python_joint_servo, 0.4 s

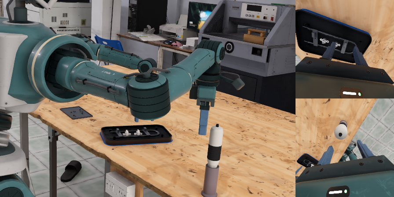R joints 74 91 -62 110 -86 101 -111, 349 -461 214, 1 0 -100, -77 -64 -1, 74. L joints 85 3 -97 63 89 -81 -50, 524 -22 69, 0 0 -100, 94 -34 0, 55. Torso joints 340. Base. Camera -485 -1133 592, 65 71 -28, 75 -66 6
right.servo_j([1.298, 1.590, -1.084, 1.919, -1.495, 1.768, -1.929])
right.gripper.move(0.074)
left.servo_j([1.483, 0.053, -1.699, 1.094, 1.559, -1.407, -0.867])
left.gripper.move(0.055)
torso.move(0.340)
base.move(0.000, 0.000, 0.000)

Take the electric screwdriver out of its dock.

left.servo_j([1.499, 0.318, -1.687, 1.400, 1.531, -1.418, -0.461])
left.gripper.move(0.100)
